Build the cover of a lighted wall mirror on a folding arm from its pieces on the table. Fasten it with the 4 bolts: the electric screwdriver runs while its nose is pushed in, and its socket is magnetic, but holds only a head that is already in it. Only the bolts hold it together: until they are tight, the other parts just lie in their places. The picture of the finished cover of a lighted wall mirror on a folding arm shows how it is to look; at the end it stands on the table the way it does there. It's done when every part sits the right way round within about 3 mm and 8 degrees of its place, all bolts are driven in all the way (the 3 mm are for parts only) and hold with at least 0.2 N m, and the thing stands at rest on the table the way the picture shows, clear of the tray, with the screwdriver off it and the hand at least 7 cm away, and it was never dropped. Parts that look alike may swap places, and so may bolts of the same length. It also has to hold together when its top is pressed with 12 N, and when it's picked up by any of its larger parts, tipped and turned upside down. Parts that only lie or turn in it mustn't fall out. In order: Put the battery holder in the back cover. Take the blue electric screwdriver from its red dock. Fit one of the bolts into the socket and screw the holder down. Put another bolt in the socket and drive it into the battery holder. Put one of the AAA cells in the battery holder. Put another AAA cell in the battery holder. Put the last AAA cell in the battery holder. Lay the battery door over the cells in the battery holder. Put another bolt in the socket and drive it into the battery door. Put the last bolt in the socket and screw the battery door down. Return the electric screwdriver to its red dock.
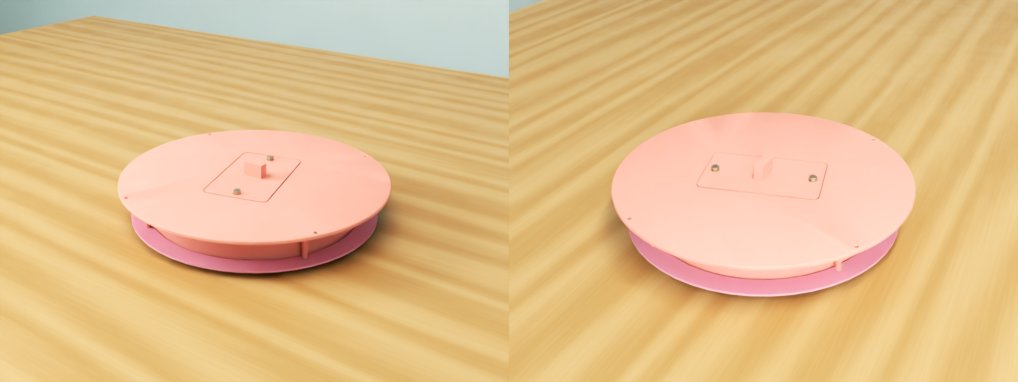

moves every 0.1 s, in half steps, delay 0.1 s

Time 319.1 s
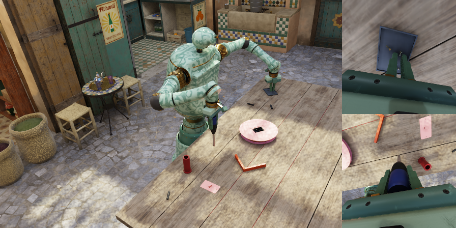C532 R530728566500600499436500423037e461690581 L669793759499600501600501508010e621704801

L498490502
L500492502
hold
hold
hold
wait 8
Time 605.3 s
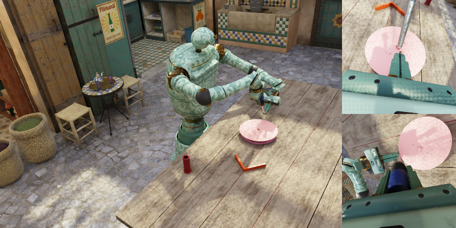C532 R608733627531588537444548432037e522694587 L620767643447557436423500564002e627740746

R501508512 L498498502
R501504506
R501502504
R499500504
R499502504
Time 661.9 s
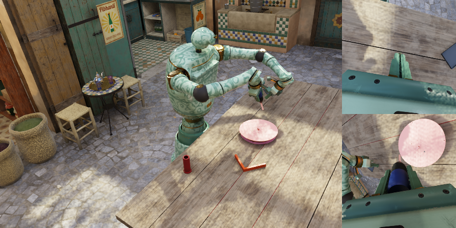C532 R605725623531588537444548432037e519687586 L638772697451580535560501580002e638709743

L474500434505432513500
L473500432501434514500
L475498430499434515500e499526516
L479496429499432515500e495540526
L481494428497432513500
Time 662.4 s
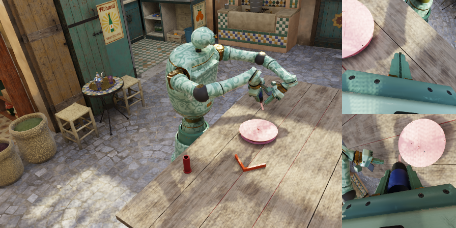C532 R605725623531588537444548432037e519687586 L632771678430571500501500600002e637714740

R498496500 L481494428495432513500
R498502502 L481496430492432512500
R501504504 L486496432490434510500
R502506508 L487494437489440508500
R504510507 L484492444491454506500
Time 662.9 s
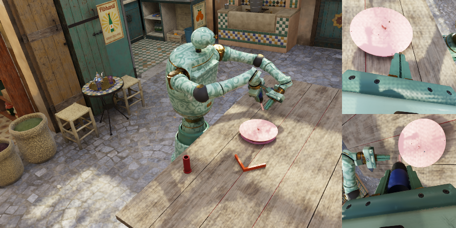C532 R606726623531588537444548432037e519688586 L627770658436562454442500581002e636722749

R504514507 L482490453493468504500
R504516507 L478490462494482501500
R504514509 L475490470
R504512507 L478490474
R501510506 L481492479
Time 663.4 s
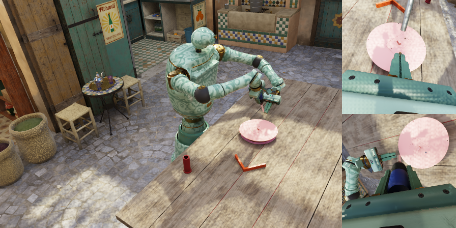C532 R607730625531588537444548432037e521690587 L622768646448557436423501563002e635724750

R501508504 L487496486
R501502504 L490496492
hold
hold
hold
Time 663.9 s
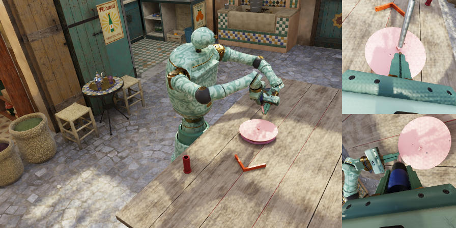C532 R608732626531588537444548432037e521691587 L619767642448557436423501563002e635724747

hold
R498498500
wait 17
R501500506
R502504510
R502508512
R500510510
R500508508
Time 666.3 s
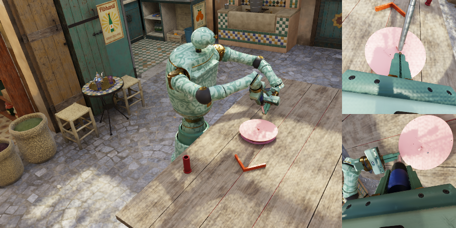C532 R608734628531588537444548432037e522692588 L619767642448557436423501563002e635724747

R501504506
R501502504
R499502504 L498496500
R496502503
R496502501
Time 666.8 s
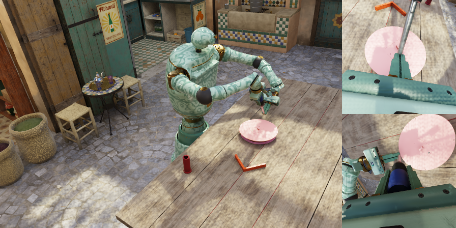C532 R609735629531588537444548432037e523692588 L619768642448557436423501564002e635724747

R500504500
R502504500
R502502500
R502500502
R501502506
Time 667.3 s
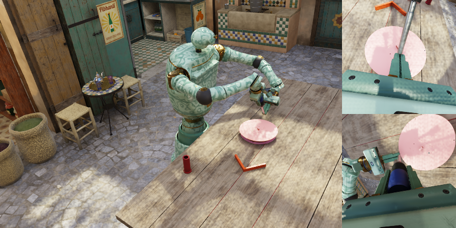C532 R609736628531587537444549433037e523693588 L619768642449557436423501563002e635723747

R502502508
R502504508
R501506506
R501508506
R501508504
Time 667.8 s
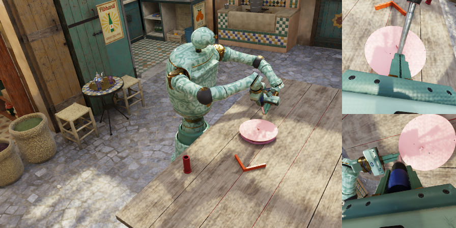C532 R609736629531588537444548432037e523693588 L619768643449557436423501564001e635723747

R499508504
R499506504
hold
hold
R501500504
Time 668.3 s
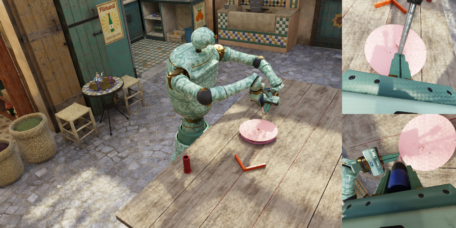C532 R609737629531588537444548432037e523693588 L619768643449559437423501564001e635723747

R498496502
R496494501
R496494503
R498496502
hold
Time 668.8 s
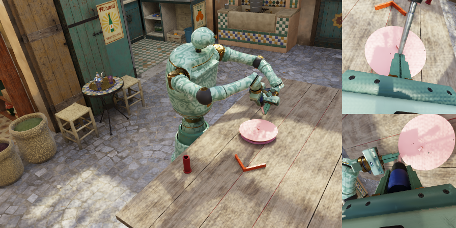C532 R609736629531588537444548432037e523693588 L619767642449558436423501564001e635723747

hold
hold
hold
L498496500498500502509
hold
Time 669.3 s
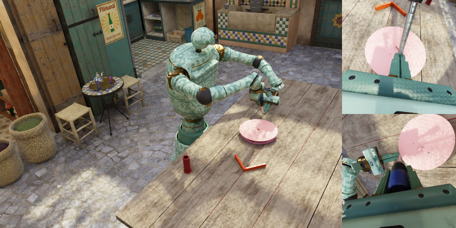C532 R608735629531588537444548432037e523693588 L619767642448557436423501564001e635723747

hold
L498496498500498500509
hold
L496494501
L496492499498500500509
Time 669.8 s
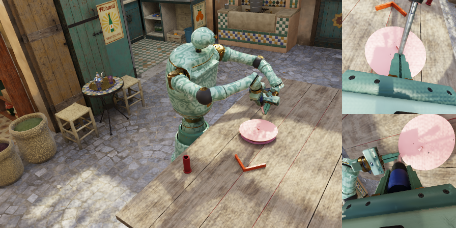C532 R609735629531588537444548432037e523693588 L619767642449557436422501563002e635723747

L495490497
L495488497
L493488497
L495488495
hold
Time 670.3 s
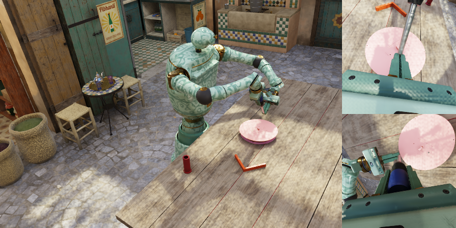C532 R608735629531588537444548432037e523693588 L619766642449558436422501563002e635723747

L495492497498502502509
L496494499
L498498498498500500509
L498500500
L498504502
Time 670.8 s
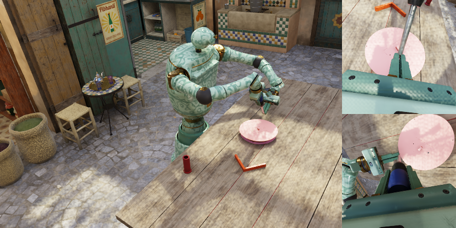C532 R608735629531588537444548432037e523692588 L619766642448557436423501563003e635723747

hold
hold
hold
L498498500
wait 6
L498500502
hold
L500500502
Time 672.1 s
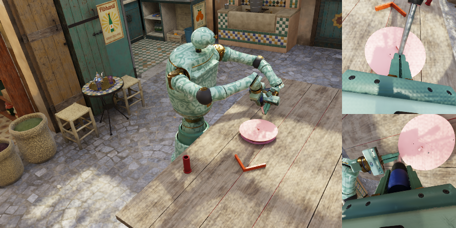C532 R609736629531588537444548432037e523693588 L619767642448557436423501563003e635724747

hold
hold
L498500500
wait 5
L498500502
hold
L500502502
hold
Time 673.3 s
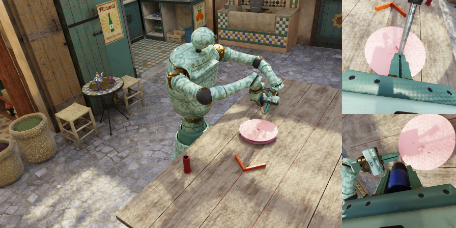C532 R609736629531588537444548432037e523693588 L619767643448557436423501563003e635724747

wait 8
L500498500
hold
R498496500502500500500 L498500500500500500514
L498500500500500500507
hold
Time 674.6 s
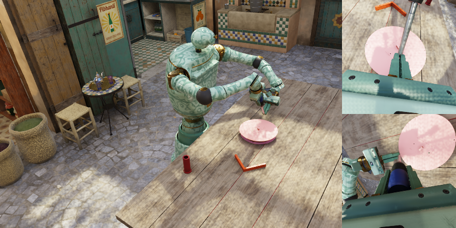C532 R609736629531588537444548432037e523693588 L620768643448557436423501563003e635724747

hold
hold
R498494500
R498490498498500500500 L500496502
R499486496496500503500 L504492507
R499488496493500506500 L507486515
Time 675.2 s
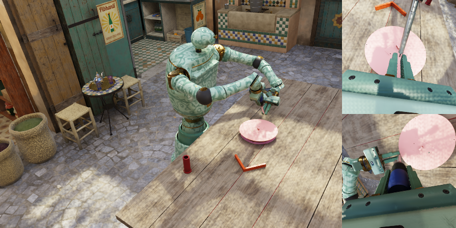C532 R609735629531588537444548432037e523692588 L620768643448557436423501563009e635724747

R508496498484500512500 L510488516
R517506503475500519500 L509496512
R528522508467500527500 L501510506
R535532509461500531500 L493524495
R530532508465500526500 L485538485
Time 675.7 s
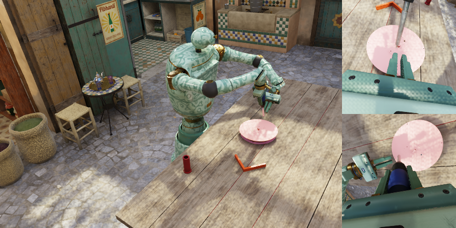C532 R612737629517596521439526426037e534686596 L621767646448557436423501563009e635723750

R522528506474500520500 L481546479
R511524504484500512500 L481546479
R503522504493500504500 L486542482
R498520500 L490532490
R496516501 L492522493
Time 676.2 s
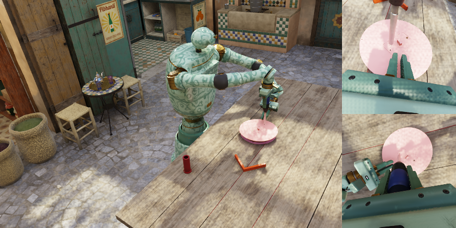C532 R618745630501600500436500423037e548685611 L618779641448557436423501564009e632730744

R496510501 L496514499
R496506501 L498508500
R498502500 L500502500
hold
hold
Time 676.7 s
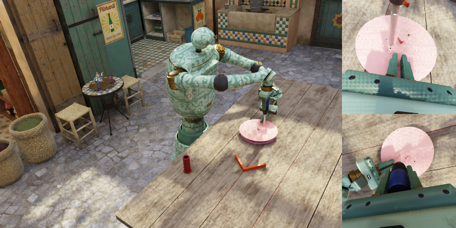C532 R617749630501600500436500423037e548687610 L617783640448557436423501563009e631732743

hold
hold
hold
hold
hold
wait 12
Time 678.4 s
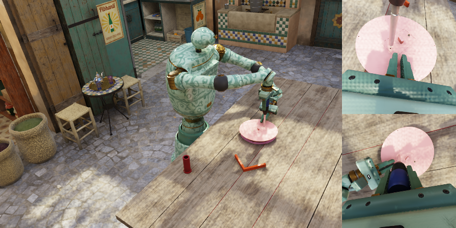C532 R617748630501600500436500423037e548687610 L617783640448557436423501563009e631732743

hold
hold
hold
hold
hold
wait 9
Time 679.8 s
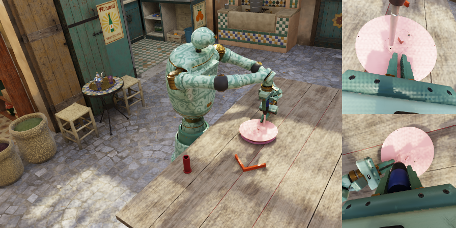C532 R617748630501600500436500423037e548687610 L617783640448557436423501563009e631732743

hold
hold
hold
hold
hold
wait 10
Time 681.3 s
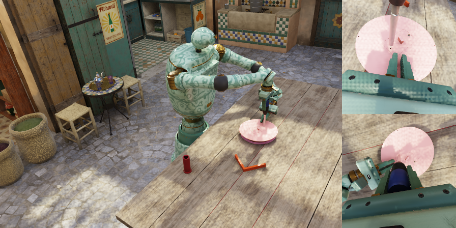C532 R617748630501600500436500423037e548687610 L617783640448557436423501563009e631732743

hold
hold
hold
hold
hold
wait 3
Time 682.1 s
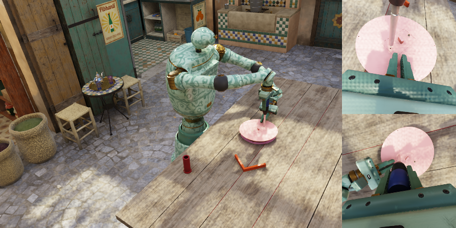C532 R617748630501600500436500423037e548687610 L617783640448557436423501563009e631732743

hold
hold
hold
hold
hold
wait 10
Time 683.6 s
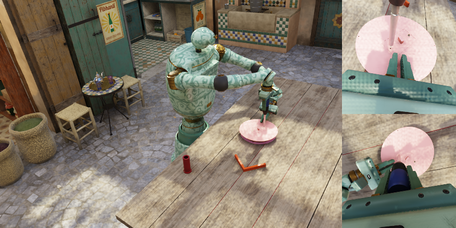C532 R617749630501600500436500423037e548687610 L617783640448557436423501563009e631732743

hold
hold
hold
hold
hold
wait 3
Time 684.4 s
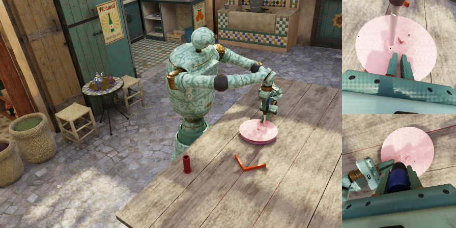C532 R617748630501600500436500423037e548687610 L617783640448557436423501563009e631732743

hold
hold
hold
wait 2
R498500500 L500502500
R498502500 L500504502
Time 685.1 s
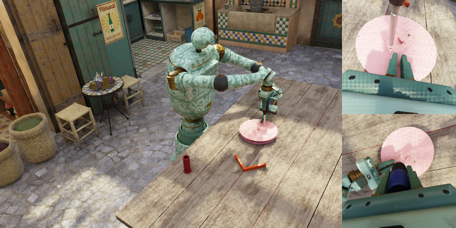C532 R617749630501600500436500423037e548687610 L617783640448557436423501563009e631732743

R498504502 L498506502
R498502502 L498506502
R498502500 L498506500
hold
hold
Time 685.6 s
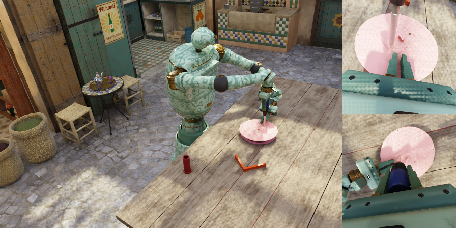C532 R617750630501600500436500423037e548688610 L617784640448557436423501563009e631733742

L500502500
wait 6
R500498500
L498502502
R500500500
hold
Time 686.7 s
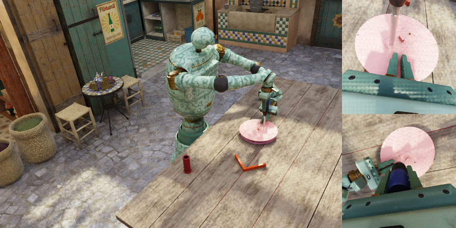C532 R617750630501600500436500423037e548688610 L617784640448557436423501563009e630733742

R498502502
R498504502498500500500
R500504502
R500502500
R500502498
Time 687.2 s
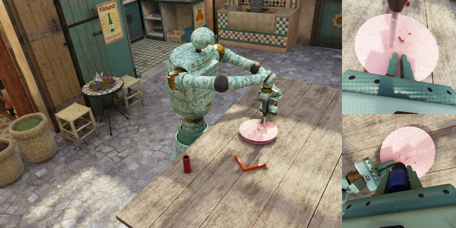C532 R617752630500600499437499423037e548689610 L617784640448557436423501563009e630733742

R500502498
R498496500 L500498500500500500500
hold
hold
R500498500
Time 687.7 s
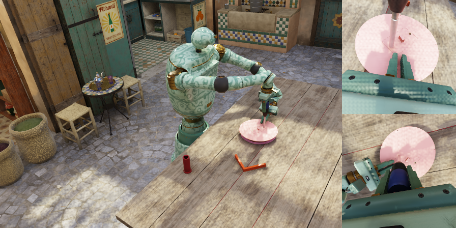C532 R617752630500600499436500423037e548689610 L617784640448557436423501563009e631733742

hold
L498500500
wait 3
R500500498
R500504498
R500508500
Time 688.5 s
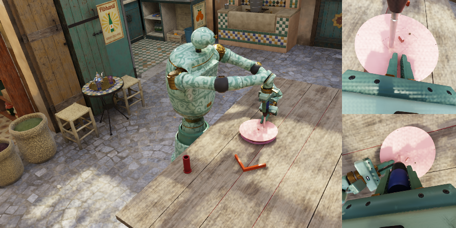C532 R617752630500600499437500423037e548689610 L617784640448557436423501563009e630733742

R500508500
R500508500
hold
R500508498
R500508498
